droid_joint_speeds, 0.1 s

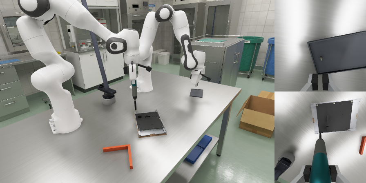R joints 28 -17 25 148 9 49 1, 313 -25 254, 0 -1 -100, 70 -71 0, 31. L joints -21 17 -9 148 10 15 -210, 428 596 54, 0 0 -100, 17 -98 0, 8. Camera 964 -655 585, -64 65 -41, 73 69 -5

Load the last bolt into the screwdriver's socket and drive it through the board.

[0.00, 0.00, 0.00, 0.00, 0.00, 0.00, 0.00, 1.00, -0.35, 0.11, 0.31, -0.06, -0.31, -0.07, 0.24, 0.86]
